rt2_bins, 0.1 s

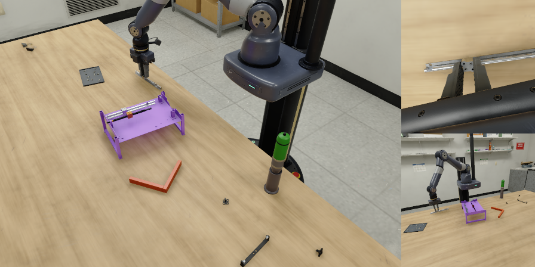R 339 -434 27, 0 0 -100, -24 97 0, 18. Base. Camera 930 760 842, -45 -59 -67, -80 61 1

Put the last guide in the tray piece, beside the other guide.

0 129 129 133 128 128 128 255 128 128 128
